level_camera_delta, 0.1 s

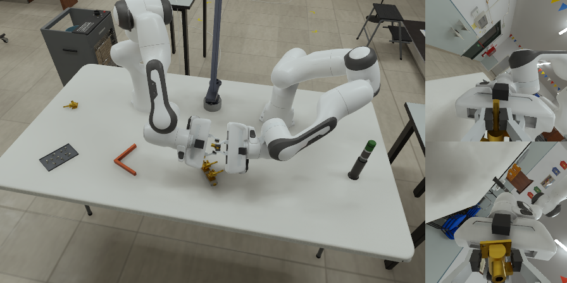R 26 882 826, 98 15 -12, 19 -73 66, 38. L 39 855 795, -98 -16 -14, 3 -76 65, 7. Camera 1075, 1 72 70, 100 -2 0

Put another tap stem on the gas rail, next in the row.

R500499500500500500462 L500500500500500500493
